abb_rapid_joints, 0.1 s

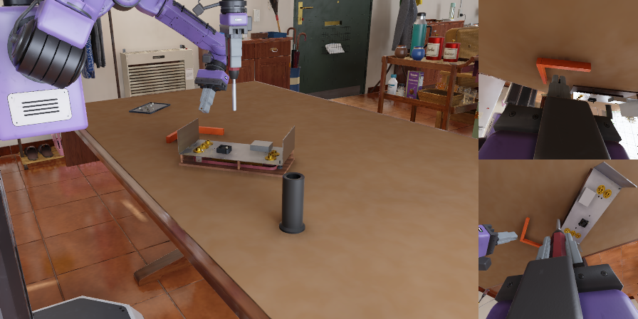R joints 150 -10 21 80 21 -82 59, 531 -58 1001, -1 0 -100, -22 -98 0, 28. L joints 117 2 9 64 41 -97 64, 531 146 834, -46 -31 -83, 56 -83 0, 2. Torso joints 657. Base. Camera -7 -1072 1155, 45 82 -35, 88 -48 -2
T_ROB_R: MoveAbsJ [149.9,-9.9,20.6,79.8,21.4,-81.8,59.3], vmax, fine, tool0;
T_ROB_R: g_MoveTo 28.3;
T_ROB_L: MoveAbsJ [117.5,1.8,9.2,64.2,40.5,-96.7,63.8], vmax, fine, tool0;
T_ROB_L: g_MoveTo 1.7;
Set_torso [657.3];
Set_base [0.0,0.0,0.0];

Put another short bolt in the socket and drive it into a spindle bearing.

T_ROB_R: MoveAbsJ [150.0,-9.9,20.7,79.8,21.4,-81.8,59.3], vmax, fine, tool0;
T_ROB_R: g_MoveTo 0.0;
T_ROB_L: MoveAbsJ [116.0,3.0,13.3,65.5,50.0,-90.8,75.2], vmax, fine, tool0;
T_ROB_L: g_MoveTo 0.0;
